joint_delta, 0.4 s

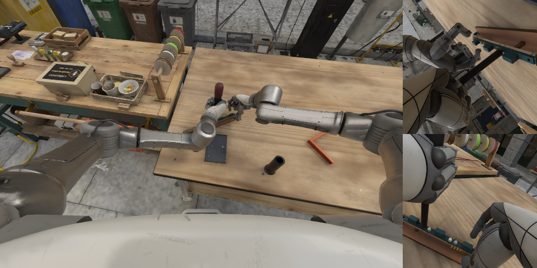R joints 46 52 -74 100 41 -34 55, 641 -157 37, -10 24 -97, 92 40 0, 21, tips 15 25 122, 17 77 123, 6 47 80, -11 44 71. L joints 48 22 -88 89 -40 -66 15, 662 -37 136, 93 36 -8, -35 93 12, 0, tips 24 -69 112, 22 -45 68, 6 -43 69, -11 -41 63. Torso joints 759. Base. Head 0 58. Camera 124 -1 682, 53 0 -85, 0 -100 0

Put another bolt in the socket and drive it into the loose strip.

R500500500500501500500501t500500500i500500500m500500500r500501499 L499498498493495502503500t501498499i500501499m501495499r500498498 B500500500
